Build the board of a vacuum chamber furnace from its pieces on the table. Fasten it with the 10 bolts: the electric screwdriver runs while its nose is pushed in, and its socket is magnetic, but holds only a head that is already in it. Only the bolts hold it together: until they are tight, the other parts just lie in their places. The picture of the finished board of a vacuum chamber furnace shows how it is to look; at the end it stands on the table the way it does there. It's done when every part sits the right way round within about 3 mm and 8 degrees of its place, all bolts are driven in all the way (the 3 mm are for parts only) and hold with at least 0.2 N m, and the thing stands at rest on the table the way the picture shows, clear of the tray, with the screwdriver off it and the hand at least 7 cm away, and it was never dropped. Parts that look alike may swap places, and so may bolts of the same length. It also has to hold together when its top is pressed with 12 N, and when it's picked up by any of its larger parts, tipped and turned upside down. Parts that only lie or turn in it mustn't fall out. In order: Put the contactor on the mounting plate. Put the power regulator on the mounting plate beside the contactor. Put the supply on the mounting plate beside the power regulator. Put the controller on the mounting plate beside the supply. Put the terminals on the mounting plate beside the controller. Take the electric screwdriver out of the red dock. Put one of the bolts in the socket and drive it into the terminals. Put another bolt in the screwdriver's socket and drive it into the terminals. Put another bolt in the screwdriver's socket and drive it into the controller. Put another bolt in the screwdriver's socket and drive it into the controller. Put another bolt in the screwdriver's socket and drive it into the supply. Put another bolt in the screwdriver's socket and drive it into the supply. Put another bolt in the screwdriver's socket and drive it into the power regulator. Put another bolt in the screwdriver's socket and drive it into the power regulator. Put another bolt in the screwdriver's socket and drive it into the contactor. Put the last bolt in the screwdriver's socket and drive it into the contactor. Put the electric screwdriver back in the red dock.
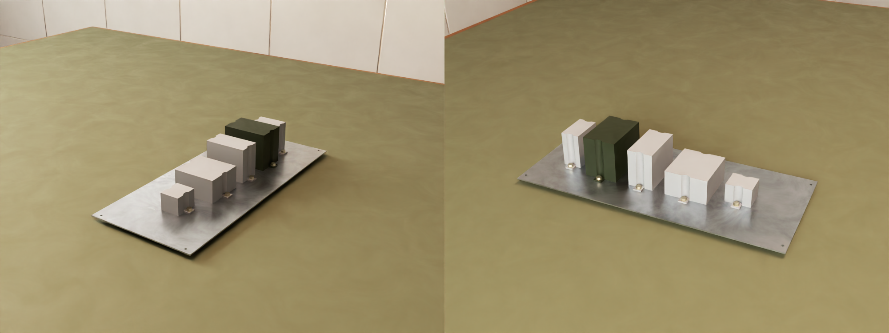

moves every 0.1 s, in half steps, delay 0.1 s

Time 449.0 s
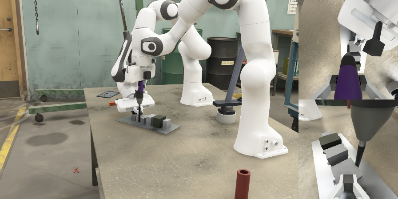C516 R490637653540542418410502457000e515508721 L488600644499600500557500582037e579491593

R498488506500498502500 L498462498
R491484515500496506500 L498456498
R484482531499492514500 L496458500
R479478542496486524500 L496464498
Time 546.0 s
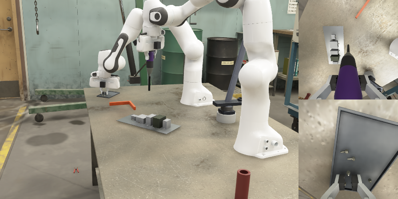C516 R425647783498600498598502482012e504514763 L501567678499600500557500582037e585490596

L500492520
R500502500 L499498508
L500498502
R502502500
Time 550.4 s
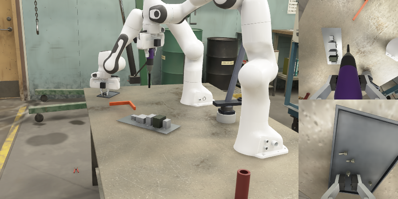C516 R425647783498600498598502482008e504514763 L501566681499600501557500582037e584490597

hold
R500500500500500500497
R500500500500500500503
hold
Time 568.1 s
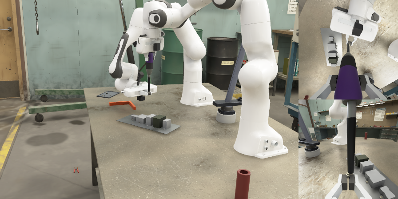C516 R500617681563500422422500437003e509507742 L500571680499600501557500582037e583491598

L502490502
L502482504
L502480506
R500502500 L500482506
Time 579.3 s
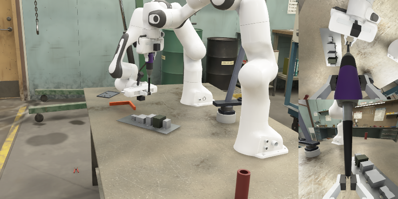C516 R500617681563500422422500437008e509507742 L500572682499600500557500582037e582491599

R496500506 L500492500
R489500513 L502480500
R484500519 L500470502
R484500519 L500468502
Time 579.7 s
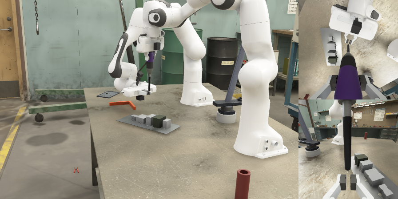C516 R497617684563500422422500437008e509507743 L500568682499600500557500582037e583491598

R489502513 L500478500
R496502506
hold
hold
hold
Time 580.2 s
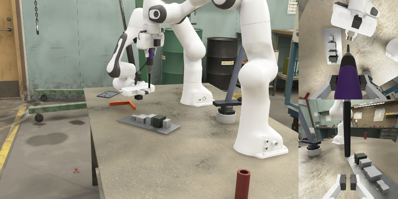C516 R496617686563500422422500437008e508508744 L500566682499600500557500582037e583491598

hold
hold
hold
hold
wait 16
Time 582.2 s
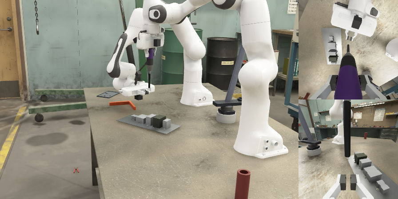C516 R496617686563500422422500437008e508508744 L500566682499600500557500582037e583491598

hold
hold
hold
hold
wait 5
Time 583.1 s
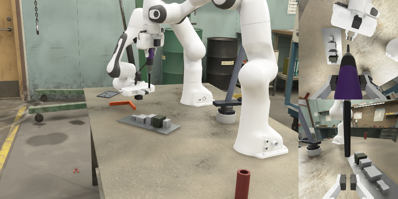C516 R496617686563500422422500437008e508508744 L500566682499600500557500582037e583491598

hold
hold
hold
hold
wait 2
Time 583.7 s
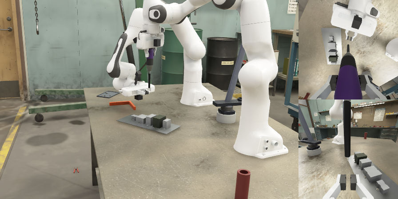C516 R496617686563500422422500437008e508508744 L500566682499600500557500582037e583491598

hold
hold
hold
hold
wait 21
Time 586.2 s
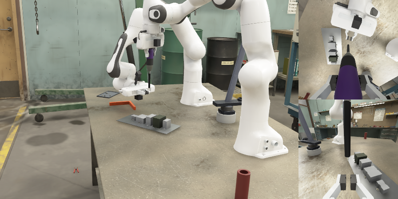C516 R496617686563500422422500437008e508508744 L500566682499600500557500582037e583491598

hold
hold
hold
hold
hold
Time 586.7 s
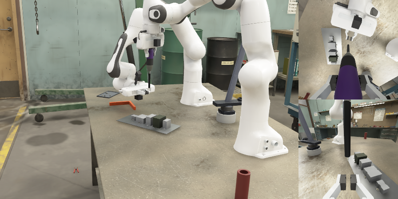C516 R496617686563500422422500437008e508508744 L500566682499600500557500582037e583491598

hold
hold
hold
hold
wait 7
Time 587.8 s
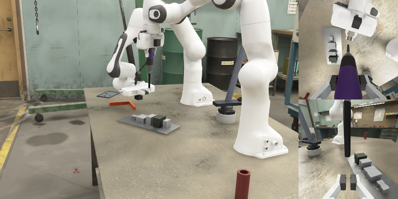C516 R496617686563500422422500437008e508508744 L500566682499600500557500582037e583491598

hold
hold
hold
hold
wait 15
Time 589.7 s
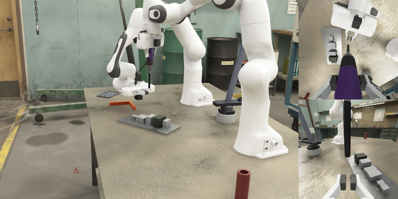C516 R496617686563500422422500437008e508508744 L500566682499600500557500582037e583491598

hold
hold
R498500502 L500496496
R494504504 L500492480
R490508499504500502493 L501488458
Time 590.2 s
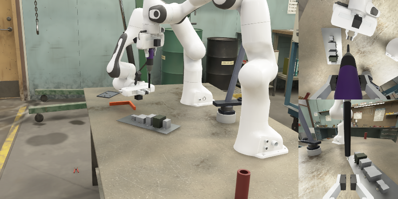C516 R496618686563500422422500437008e508508744 L500566679499600500557500582037e584490597

R485514483509500509500 L499484436
R483518465515500513500 L498482420
R485524441523500518500 L495484409
R486526423528500520500 L497490407
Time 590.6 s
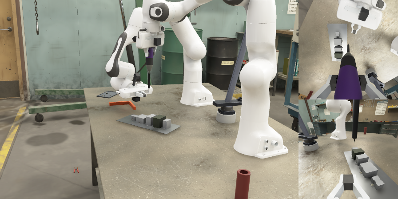C516 R492622676562517424423501437000e509507740 L500563661499600501557500582037e592486589

R489526415530500522500 L495508409
R489526415530500524500 L497526415
R487528417530500524500 L498548422
R486526419530500524500 L499560432
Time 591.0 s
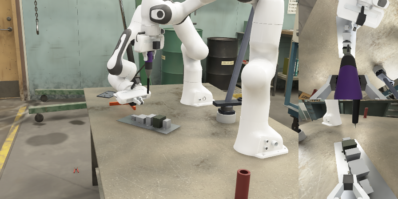C516 R489628658558543431423502436000e514506730 L499571643499600501557500582037e597484584

R487526431524502522500 L500572446
R490522445519502516500 L499574458
R494520469511500509500 L500574472
R495514486506500506500 L499570482
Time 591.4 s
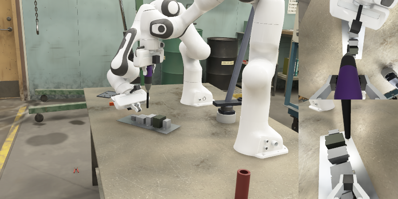C516 R487632649554556437423503436000e516507722 L499585635499600500557500582037e595485584

L501560492
L500548496
L500534500
R500500500 L498522502
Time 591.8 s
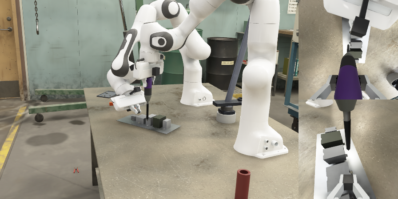C516 R487633648553557437423502437000e516507722 L499596634499600500557500582037e590486586

L500510502
hold
L500496500
hold
hold
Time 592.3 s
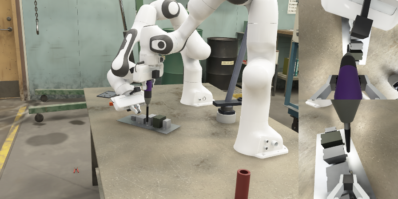C516 R487633648553557437423502437000e516507722 L499598634499600500557500582037e589486586

hold
hold
hold
hold
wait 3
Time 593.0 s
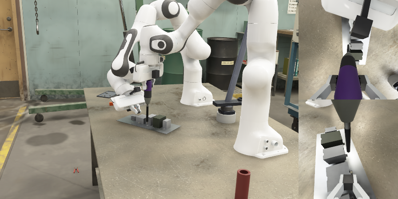C516 R487633648553557437423502437000e516507722 L499598634499600500557500582037e589486586

hold
hold
hold
hold
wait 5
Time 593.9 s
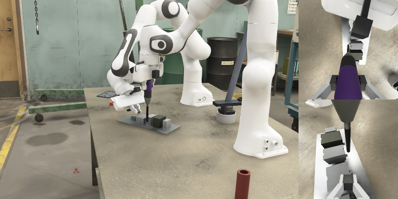C516 R487633648553557437423502437000e516507722 L499598634499600500557500582037e589486586

hold
L502500502
L504502506
L503504510
L503504510
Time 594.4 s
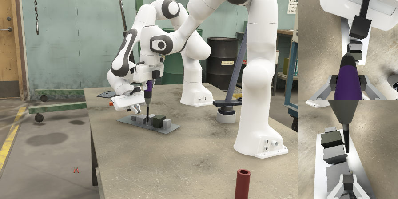C516 R487633648553557437423502437000e516507722 L499599636499600500557500582037e588487587

L502504506
L502506504
L502506500
L502506500
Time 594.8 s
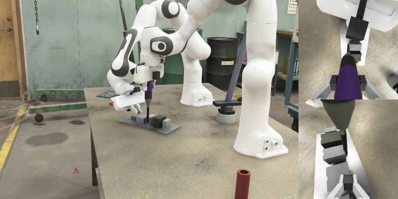C516 R487633648553557437423502437000e516507722 L499600636499600500557501582037e588487587

L500504500
L500504498
L500504498
L500506498
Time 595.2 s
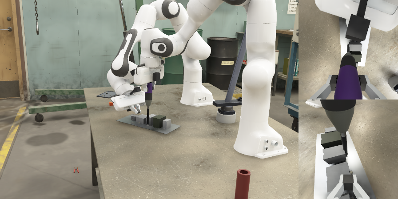C516 R487633648553557437423502437000e516507722 L500602636499600500557500582037e587487587

L500506498
L500504500
L500506500
hold
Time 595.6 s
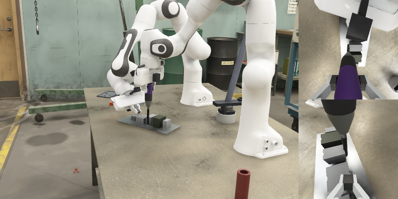C516 R487633648553557437423502437000e516507722 L499602636499600500557500582037e586487588

hold
hold
hold
hold
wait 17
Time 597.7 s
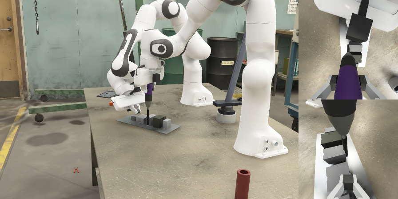C516 R487633648553557437423502437000e516507722 L499602636499600500557500582037e586487588

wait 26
R500504502
R500508502 L500508498
R500510502 L500510500
R500512500 L502510500
R500510500 L502508500
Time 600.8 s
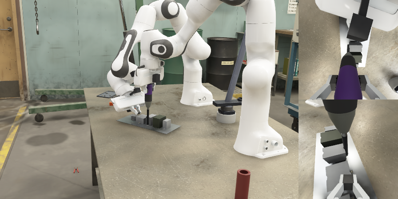C516 R487635649553557437423502437000e514509721 L499603636499600500557500582037e586488588

R500506500
R500504500
R500506500
R500506500 L502508498
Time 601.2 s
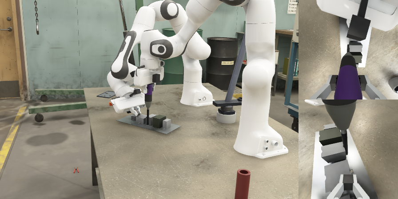C516 R487637649553557437423502437000e514509721 L499603636499600500557500582037e586488588

R500506500
hold
R502508500 L502510500
hold
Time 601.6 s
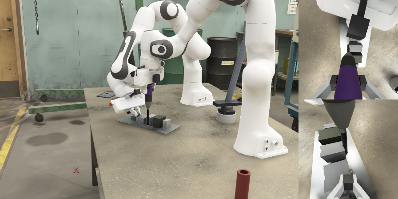C516 R487637648553557437423502437000e514510721 L499603636499600500557500582037e586488588

hold
hold
hold
hold
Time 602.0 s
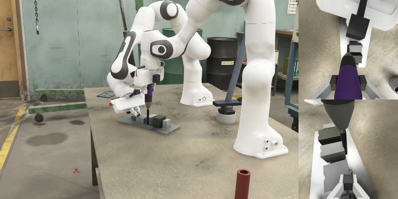C516 R487637648553557437423502437000e514510721 L499603636499600500557500582037e586488588

L500510500
hold
hold
L502508498500500500500
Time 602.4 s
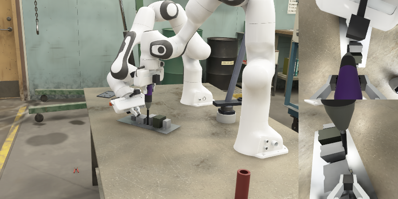C516 R487637648553557437423502437000e514510721 L499604636499600500557500582037e585488588

hold
hold
L502510500
hold
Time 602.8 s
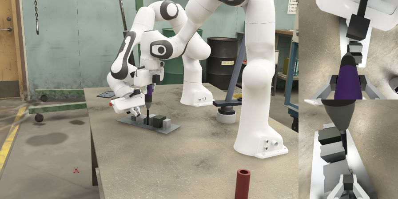C516 R487637648553557437423502437000e514510721 L499604636499600500557500582037e585488588

hold
L502508498
hold
hold
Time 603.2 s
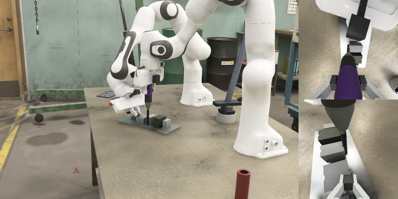C516 R487637648553557437423502437000e514510721 L499604636499600500557500582037e585488588

hold
hold
hold
hold
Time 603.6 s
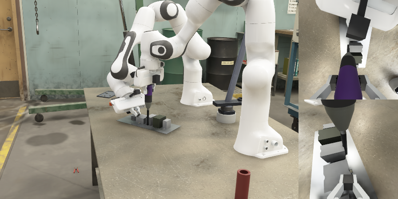C516 R487637648553557437423502437000e514510721 L499604636499600500557500582037e585488588

hold
hold
hold
hold
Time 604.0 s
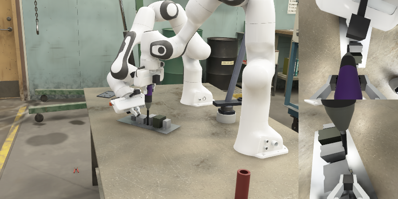C516 R487637648553557437422502437000e514510721 L499604636499600500557500582037e585488588

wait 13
L502504500
L502498500
L502492500
L502490500
L502484500
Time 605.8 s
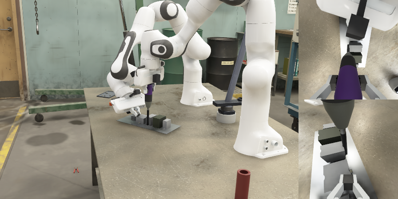C516 R487637648553557437423502437000e514510721 L500603636499600500557501582037e586487588

L500478500
R502504502 L500476500
R504498502 L500472498
R500492506 L500466498
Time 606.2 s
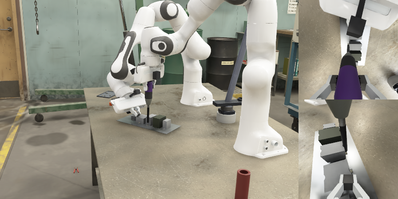C516 R487637649553557437422502437000e514509721 L500598636499600500557501582037e589486587

R491488513502500500500 L498458498
R477488534506504504500 L498458498
R468488554508506507500 L498462496
R460494573511506509500 L498474498
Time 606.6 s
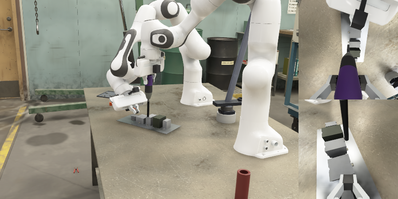C516 R483634656550561438421502439000e516506724 L499590635499600500557500582037e593485585

R455500585515508511500
R453504591517510511500
R451504592517512511500 L500498500
R454504595517512511500
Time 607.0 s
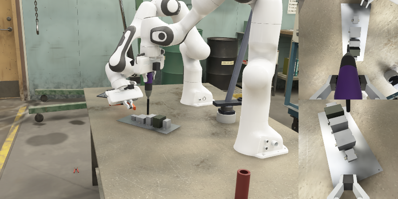C516 R473635675540571442416502445000e518502729 L499589635500600500557500582037e593485584

R454504597519510512500
R454506595519510512500
R453506593519510510500
R450504594519510510500
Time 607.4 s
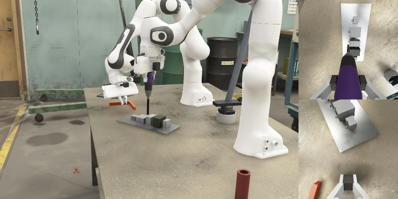C516 R463636695529581450412502452000e519500734 L499589635499600500557500582037e594485584

R450502596519510510500
R452500597519512510500
R452502595521512510500
R450502594521510510500
